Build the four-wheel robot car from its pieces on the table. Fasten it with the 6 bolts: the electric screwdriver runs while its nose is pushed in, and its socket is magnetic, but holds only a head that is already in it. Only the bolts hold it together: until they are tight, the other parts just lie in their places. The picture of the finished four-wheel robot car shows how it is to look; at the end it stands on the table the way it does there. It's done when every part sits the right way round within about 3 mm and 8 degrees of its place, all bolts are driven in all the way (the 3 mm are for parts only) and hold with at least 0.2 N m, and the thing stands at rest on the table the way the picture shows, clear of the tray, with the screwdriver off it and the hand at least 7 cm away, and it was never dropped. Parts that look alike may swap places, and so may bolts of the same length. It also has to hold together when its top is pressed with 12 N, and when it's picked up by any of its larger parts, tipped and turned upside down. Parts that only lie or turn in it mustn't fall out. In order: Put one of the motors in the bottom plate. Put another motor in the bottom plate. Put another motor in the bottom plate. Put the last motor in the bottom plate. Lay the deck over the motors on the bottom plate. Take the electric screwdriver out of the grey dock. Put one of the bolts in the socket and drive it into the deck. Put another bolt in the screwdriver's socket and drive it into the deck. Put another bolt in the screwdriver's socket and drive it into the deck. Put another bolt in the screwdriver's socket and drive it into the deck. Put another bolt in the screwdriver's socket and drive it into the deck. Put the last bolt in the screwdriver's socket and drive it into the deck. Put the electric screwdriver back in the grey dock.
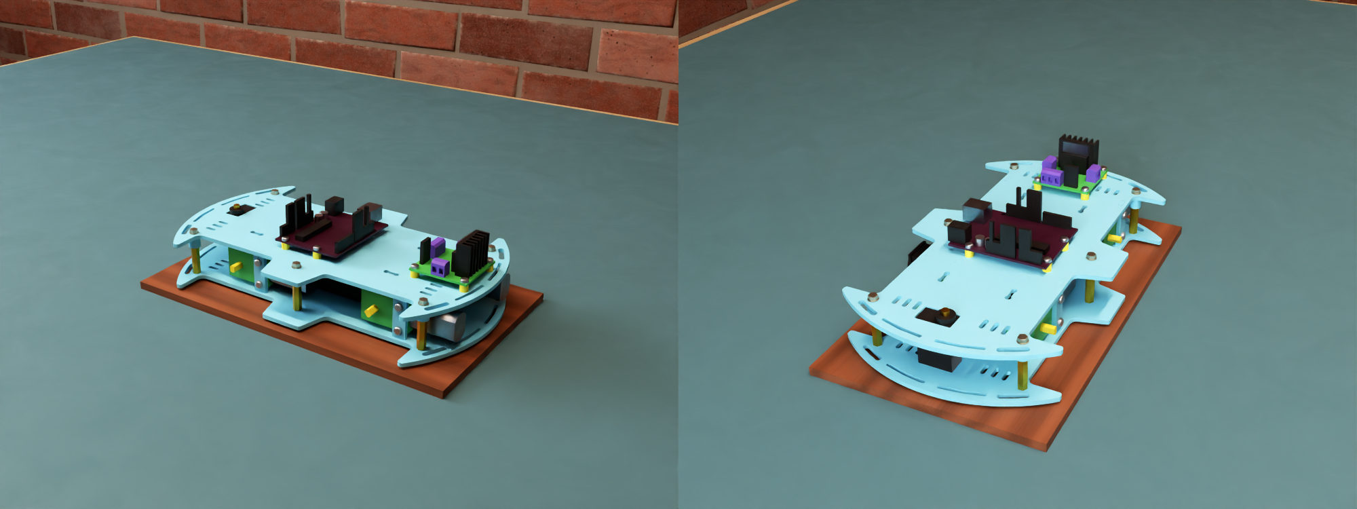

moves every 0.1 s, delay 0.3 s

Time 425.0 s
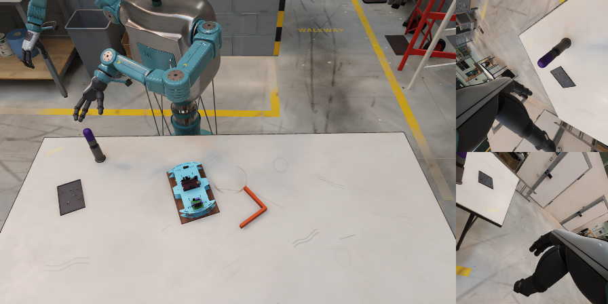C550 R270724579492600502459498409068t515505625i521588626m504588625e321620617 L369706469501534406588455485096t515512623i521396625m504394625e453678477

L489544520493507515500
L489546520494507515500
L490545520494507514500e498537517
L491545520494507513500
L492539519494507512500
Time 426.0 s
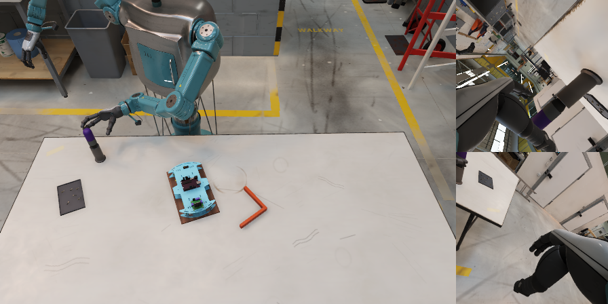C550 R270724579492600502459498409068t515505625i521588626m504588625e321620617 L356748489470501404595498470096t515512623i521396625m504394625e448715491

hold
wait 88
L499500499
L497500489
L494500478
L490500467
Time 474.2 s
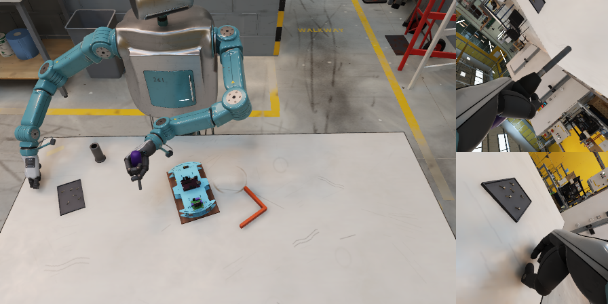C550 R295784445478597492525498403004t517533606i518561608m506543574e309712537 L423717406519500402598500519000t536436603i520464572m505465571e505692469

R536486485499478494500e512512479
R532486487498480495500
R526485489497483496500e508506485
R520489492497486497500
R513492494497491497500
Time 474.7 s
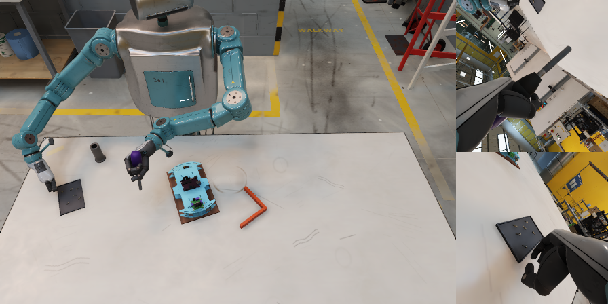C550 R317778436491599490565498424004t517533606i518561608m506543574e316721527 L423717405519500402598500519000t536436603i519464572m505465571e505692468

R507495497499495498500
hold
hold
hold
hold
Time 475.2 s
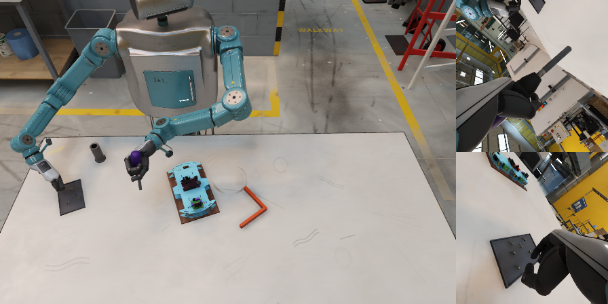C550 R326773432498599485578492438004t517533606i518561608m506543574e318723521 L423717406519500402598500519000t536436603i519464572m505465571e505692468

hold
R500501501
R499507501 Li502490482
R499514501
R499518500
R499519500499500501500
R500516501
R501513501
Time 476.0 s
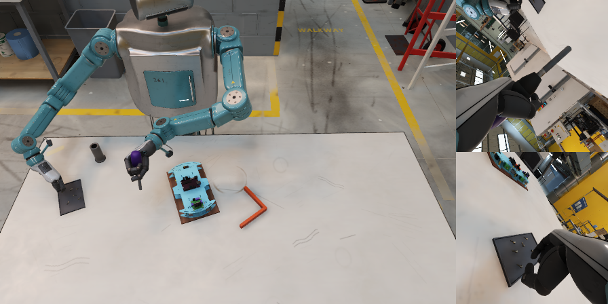C550 R325775433498599485578492438004t517533606i518561608m506543574e319723521 L423717406519500402598500519000t536436603i520464572m505465571e505692468

hold
R500502500
hold
hold
hold
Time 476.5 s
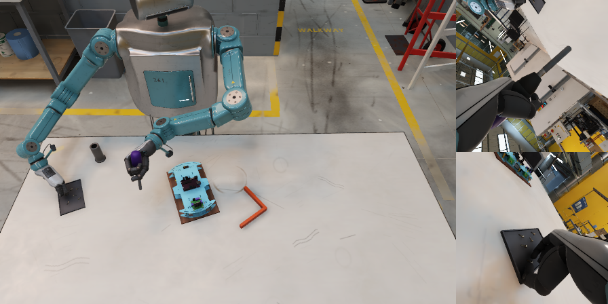C550 R325783433498599484578492438004t518533606i518561608m506543574e322726520 L423717406519500402598500519000t536436603i520464572m505465571e505692468

R500502500t500499500
R501503500
hold
R501502500
Ri500499500
Rt500503500i500497499m500500499
Rt501505499i501495498m500500497
Rt501506498i501495497
Ri501496498m500500497
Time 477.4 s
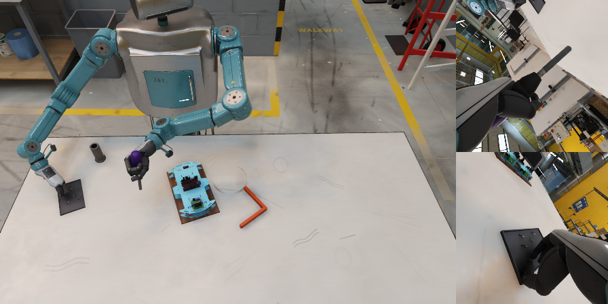C550 R325783433497599484578492438004t518533606i518561608m506543574e322726520 L423717406519500402598500519000t536436603i520464572m505465571e505692468

Rt500504498m500500497
Rt500503499i500498500m500500497
Rm500500497
Ri500497499m500500497
Rt500503499m500500497
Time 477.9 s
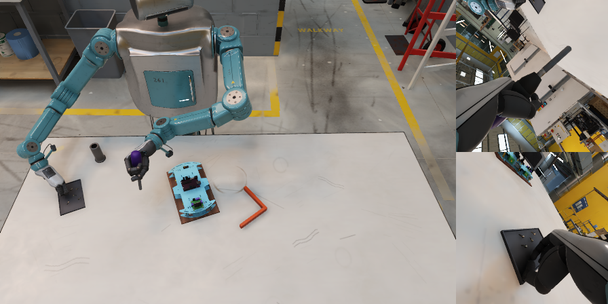C550 R325784433497599484578492438000t518538604i519556606m506543569e322726520 L423717406519500402598500519000t536436603i520464572m505465571e505692468

Ri501496499m500500497
hold
R500502500t501504499m500501498
hold
Rt500505499i500496498m500501499
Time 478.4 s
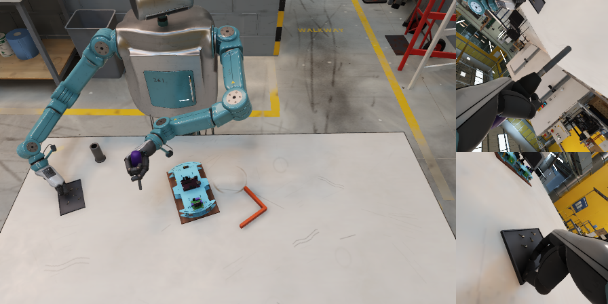C550 R325784433497599484578492438000t518538605i519556606m506543565e322726520 L423717406519500402598500519000t536436603i520464572m505465571e505692468

Rm500501499
hold
Ri501495498
Li501490482
Lm501493480
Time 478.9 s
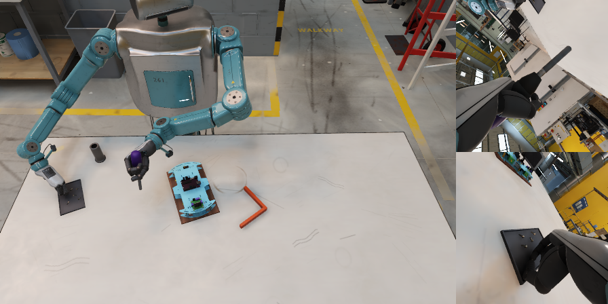C550 R325784433497599484578492438000t518539605i519555607m506545563e322726520 L423717406519500402598500519000t536436603i520464572m505465571e505692468

Ri501495497
hold
hold
Re507506499
R500501500
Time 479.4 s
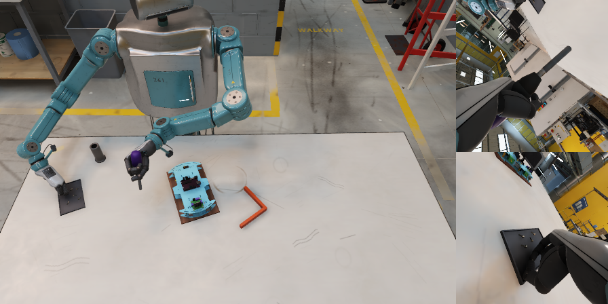C550 R325784432497599484578492438000t518538606i519555607m506545563e322726520 L423717406519500402598500519000t536436603i519464572m506465571e505692468

R500500501
R500499500t501505498
R500498500
R500496500
R500494500
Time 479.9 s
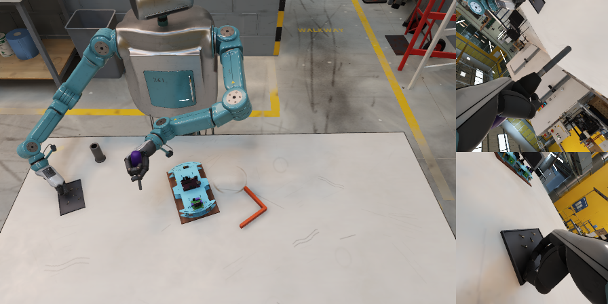C550 R325784433498599484578492438000t517539606i519555607m506545563e323727520 L423717406519500402598500519000t536436603i519464572m506465571e505692468

R500492500
R500490500 Lm500493480
R500487501
R500485501
R500484500
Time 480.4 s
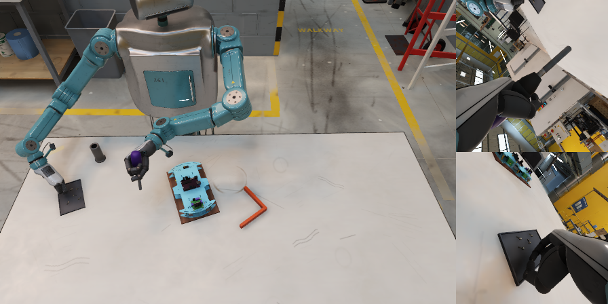C550 R325781433498599484578492438000t518539606i519555607m506545563e323727520 L423717406519500402598500519000t536436603i519464572m506465571e505692468

R500486500
R501491500
hold
hold
Li502490482
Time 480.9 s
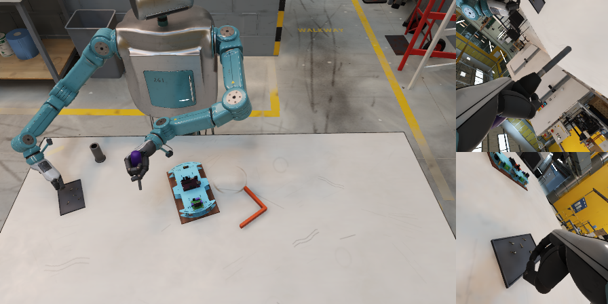C550 R326773433498599484578492438000t518539606i519555607m506545563e320725522 L423717406519500402598500519000t536436603i519464572m505465571e505692468

hold
R499506500
R499514500
R500518500
R500519501
R500516501
R500513500
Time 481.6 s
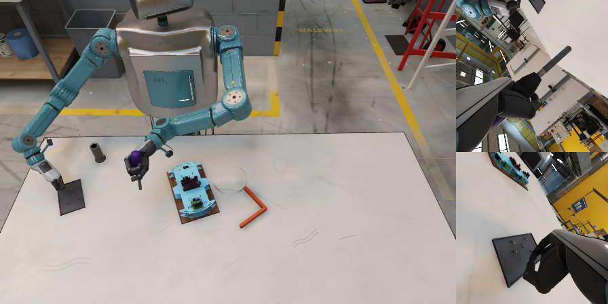C550 R325775433498599484578492438000t518539606i519555607m506545563e321725521 L423717406519500402598500519000t536436603i520464572m505465571e505692468

R500507499
hold
R500500500
hold
hold
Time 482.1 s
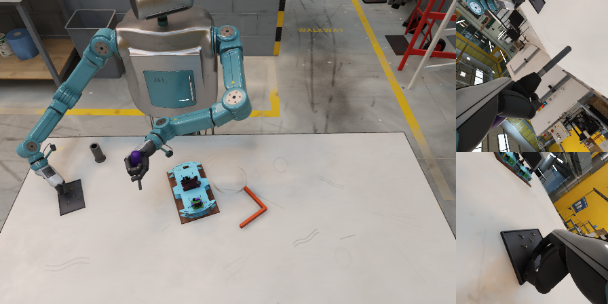C550 R325783433498599484578492438000t518539606i519555607m506545563e323727520 L423717406519500402598500519000t536436603i520464572m505465571e505692468

Rt501503499i501497498
Rt500501500i500499500
Rt500499500i500501500
Rt500498500i500502500
Rt500497500i500503500
Rt500495500i499505500m500499502
Rm500499506
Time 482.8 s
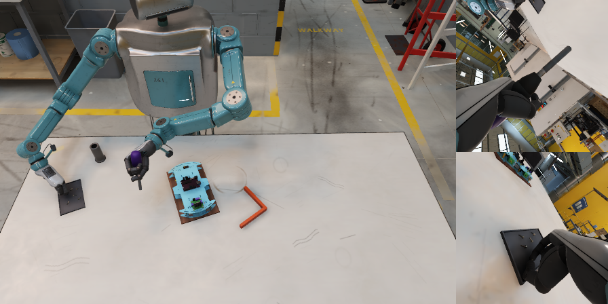C550 R325783433498599484578492438000t518538606i519555608m506545563e323727520 L423717406519500402598500519000t536436603i520464572m505465571e505692468

hold
Rm500500506
R500499500m500500504 Lt499489493
R500498500m500500502
R501499501m500500502
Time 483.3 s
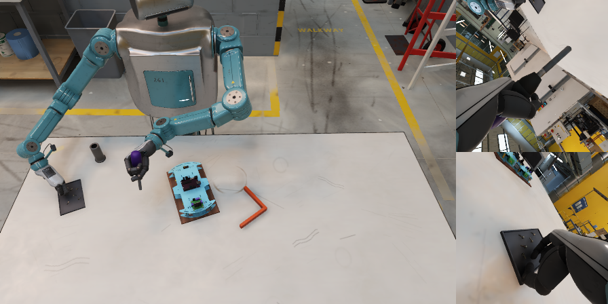C550 R325783433498599484578492438003t518534606i518560607m506544566e323727520 L423717406519500402598500519000t536436603i520464572m505465571e505692468

Rm500500502
R501500501m500500502 Lt498489493
Rm500500502
hold
Lm501493480
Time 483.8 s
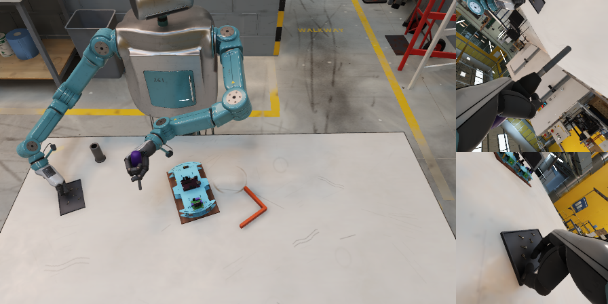C550 R326783433498599484578492438004t518533606i518561608m506544571e323727520 L423717406519500402598500519000t536436603i520465572m505465571e505692468

Rm500500501
R500501500 Lt497489493
R500503500
R500503501
R500503501
Li501490482
Rt500502500i500498500 Lm500493480
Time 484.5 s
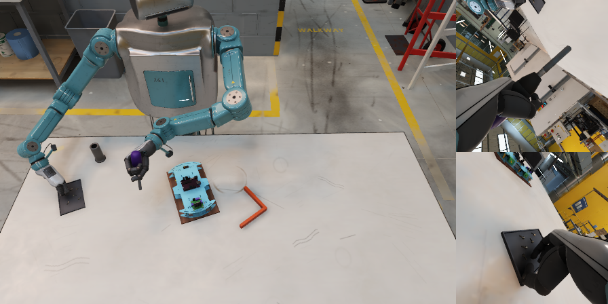C550 R326783433498599484578492438004t518533606i518561608m506543574e323727520 L423717406519500402598500519000t536436603i520465572m506465571e505692468

Rt500501500i500499500
Rt500504499i500497499m500500498
Rt501506498i501495498m500500497
Rm500500497
R500502500m500500497
Rt499497502i499502502m500500502
R500501500t499495502i499503502m500500502
Rt499497503i500500502m500500504
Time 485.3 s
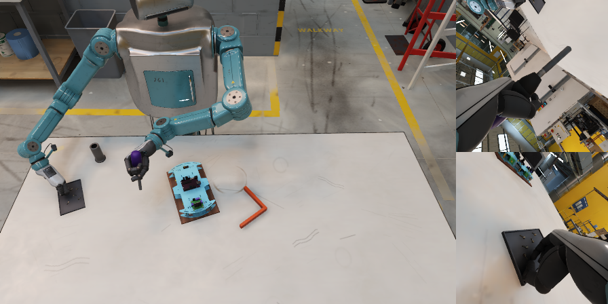C550 R326784433497599484578492438000t518538604i519556606m506543571e323728521 L423717406519500402598500519000t536436603i519465572m505465571e505692468

R500502500t499502502i500496501
Rt499503501
Rt500504500i501495500
Rt500504500
hold
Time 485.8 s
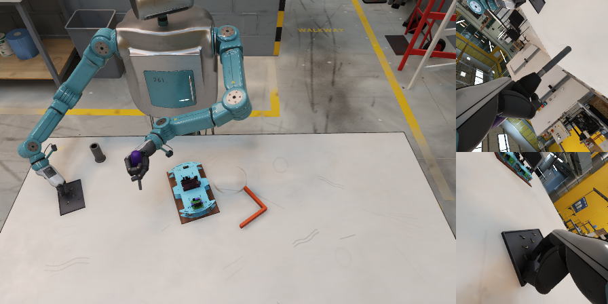C550 R326784433498599484578492438000t518538606i519555608m507543574e323728520 L423717406519500402598500519000t536436603i519465572m505465571e505692468

Rt500501499i500498499m500500499
Rt500503498i500496498m500500497
Rt501505497i501494497
Rm500500497
Rm500500497
Rm500500497
R500502501m500500497
R500501501m500500497
R500500501m500500497
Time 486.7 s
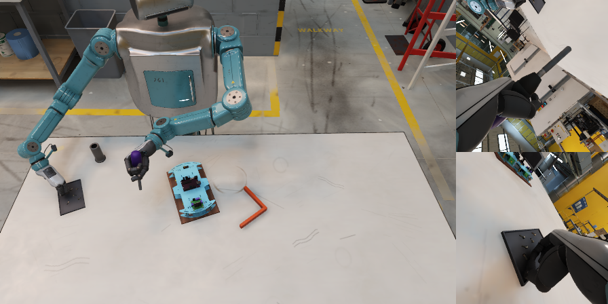C550 R326784433498599484578492438000t517541606i520551607m507543570e323728520 L423717406519500402598500519000t536436603i519465572m505465571e505692468

R500499501m500500497
R500497501m500500497
R499495500m500501498
R499493500m500501498
R500490500m500501499 Li502490482
R501487500m500501499
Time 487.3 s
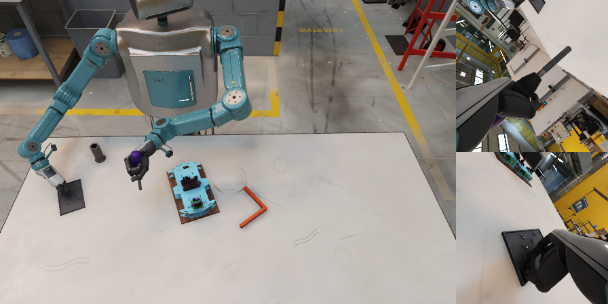C550 R326783433498599484578492438000t518541606i520551607m507543565e323727521 L423717406519500402598500519000t536436603i519465572m505465571e505692468

R500485500 Lt499489493
R500485500
R500486500
R500490500 Lt498489493
R500495500
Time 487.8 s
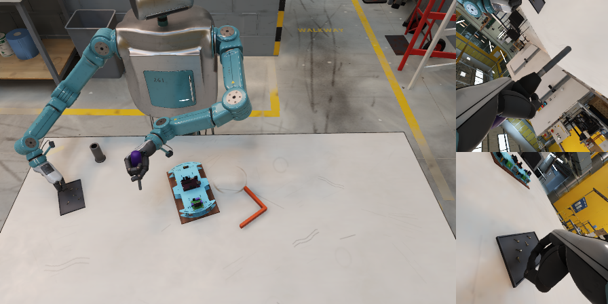C550 R326778433498599484578492438000t518541606i520551607m507545563e321726522 L423717406519500402598500519000t536436603i520465572m505465571e505692468

hold
hold
hold
hold
hold
Lt497489493
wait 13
Li501490482
hold
hold
hold
hold
hold
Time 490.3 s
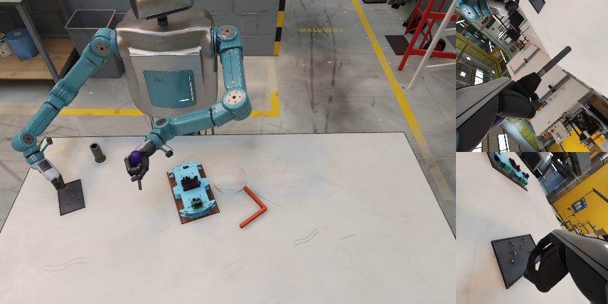C550 R326773433498599484578492438000t518541606i520551607m507545563e320724522 L423717406519500402598500519000t536436603i520465572m506465571e505692468

hold
hold
hold
hold
hold
hold
hold
hold
hold
hold
Li502490482
hold
Lt498489492
hold
hold
hold
hold
Lt498490494
hold
hold
hold
hold
hold
hold
hold
hold
hold
hold
hold
Lm501493481
hold
hold
hold
hold
hold
hold
hold
Lm500493480
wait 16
Li501490482
hold
hold
hold
hold
Lt499490493
hold
hold
hold
hold
Lt498490494
hold
hold
hold
hold
hold
hold
hold
hold
hold
Lt497489493i502490482
hold
hold
hold
hold
hold
hold
hold
hold
hold
hold
hold
hold
hold
Lt498489493
hold
hold
hold
hold
hold
hold
hold
hold
hold
hold
hold
hold
hold
hold
hold
R506499498500506500500t501503498i500497498m500500501
R515499494500514499500t500498500i499503500m500499505
R521500492500518499500t500493501i499509501m500498510e509512508
R522500491500519499500t500492501i499509501
R521500491500520499500t500494500m500500506
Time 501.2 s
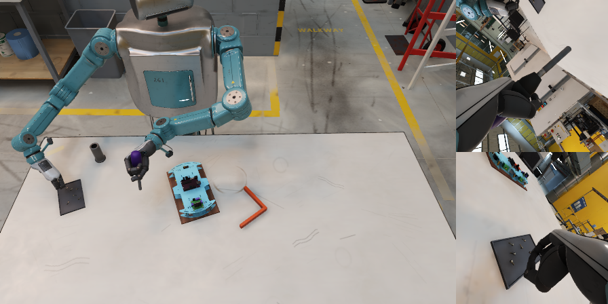C550 R327773433497599484576492436000t518541606i520551607m507545563e320725523 L423717406519500402598500519000t536436603i520465572m505465571e505692468

R521501492500520499500i499503500m500501503
R516500494500514499500
hold
hold
hold
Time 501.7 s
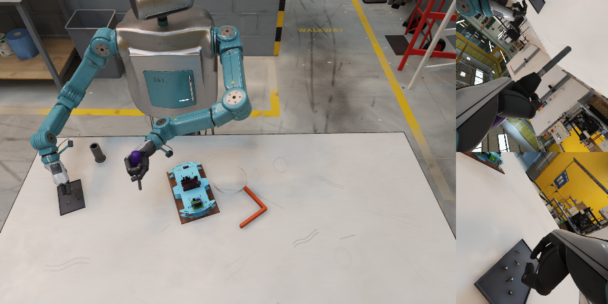C550 R336773429494599486553491415003t517533606i519561608m507543573e326731526 L423717406519500402598500519000t536436603i520465572m505465571e505692468

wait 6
Lt499490493
hold
hold
hold
hold
Lt498490494
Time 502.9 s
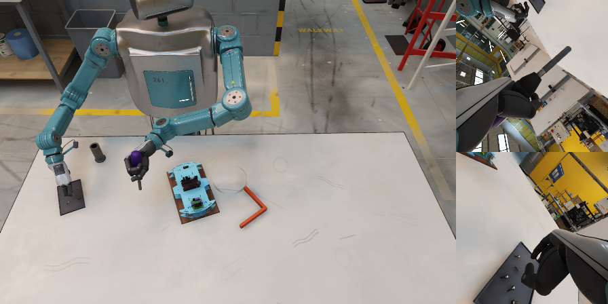C550 R339773428494599487545491411005t517533606i518561608m507544574e327732526 L423717406519500402598500519000t536436603i519465572m505465571e505692468

hold
hold
Li501489482
Lt497489493
hold
hold
hold
hold
hold
hold
hold
hold
hold
hold
hold
hold
hold
hold
Li502489482
hold
hold
hold
hold
hold
hold
hold
hold
hold
hold
hold
hold
hold
Lm501493480
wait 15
Lm500493480
hold
hold
hold
hold
hold
hold
hold
hold
hold
hold
hold
hold
hold
R500501500
R500506501502501501500 Li502490482
R499514501504502502500
R499518501504502502500
R499518502503501501500
R500515503502501501500
R500511502
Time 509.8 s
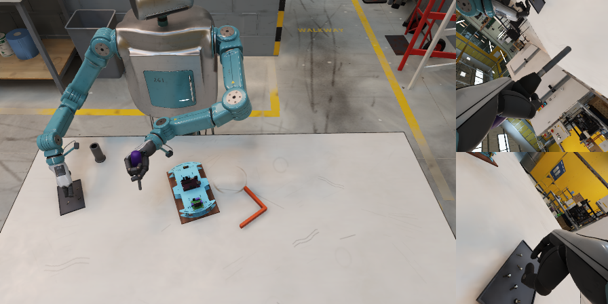C550 R339776428492599490544494410005t517533606i518561608m507544574e328733525 L423717406519500402598500519000t536436603i520465572m505465571e505692468

R500507501501500500500
hold
hold
hold
hold
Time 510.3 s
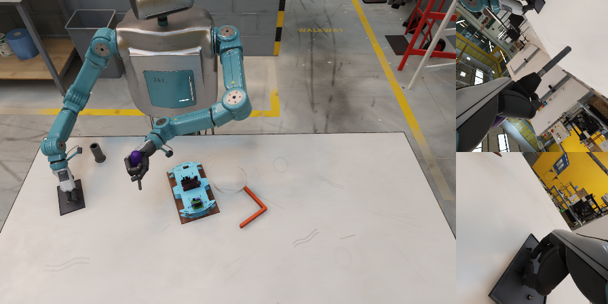C550 R339783429491599493543498410005t517533606i518561608m507544574e329734524 L423717406519500402598500519000t536436603i520465572m505465571e505692468

hold
R500501499
R500503499
hold
R500502500
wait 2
Rt500503499i500498499m500500499
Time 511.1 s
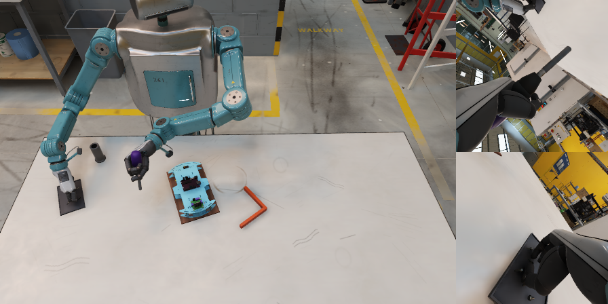C550 R339784429491599494543498410004t517533606i518561607m507544574e330734524 L423717406519500402598500519000t536436603i520465572m505465571e505692468

R500502501t501505498i501496498m500500497
Rt501506498i501495498
Rm500500497
R500501500i500498500m500500497
Rm500500497
R500500500t500501500i500498501m500500497
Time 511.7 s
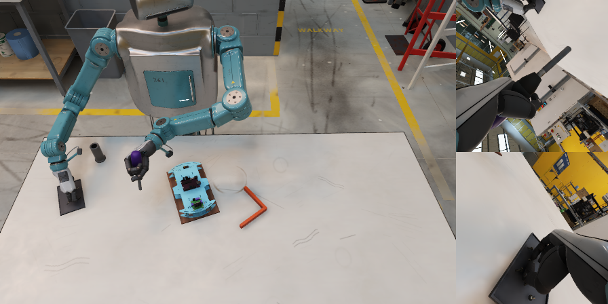C550 R339784429491599494543498410000t518537604i519558605m507544572e330734524 L423717406519500402598500519000t536436603i520465572m505465571e505692468

Rt500502500m500500497
Ri500498500m500500497
Rm500500497
Rt500502500i501497500m500500497
Rt499500501i500499501m500500497
